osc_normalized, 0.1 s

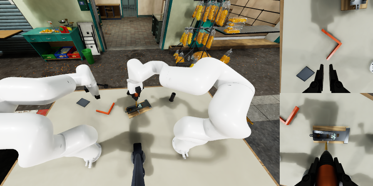R 371 -10 258, -1 -1 -100, 38 -92 1, 35. L 433 310 199, 0 0 -100, -96 -28 0, 13. Camera -82 -6 805, 65 -5 -76, -8 -100 0

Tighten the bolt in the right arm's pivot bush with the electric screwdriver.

[0.000, 0.021, -0.025, 0.000, 0.000, 0.000, 0.55, 0.000, 0.000, 0.000, 0.000, 0.000, 0.000, 0.70]
